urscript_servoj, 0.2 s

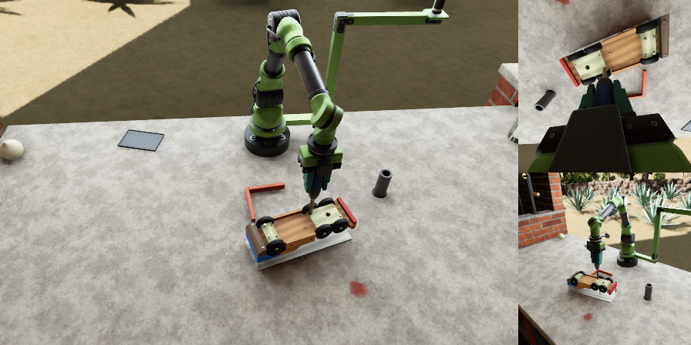R joints -10 18 2 89 -25 85 -20, 422 84 975, 1 0 -100, 12 -99 0, 33. Camera 1060 -115 1685, -70 6 -71, 7 100 1
servoj([-0.1685, 0.3221, 0.0353, 1.5606, -0.4427, 1.4826, -0.3445])
rq_move(167)

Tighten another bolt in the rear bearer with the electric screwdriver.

servoj([-0.1679, 0.3247, 0.0358, 1.5793, -0.4310, 1.4516, -0.3334])
rq_move(194)
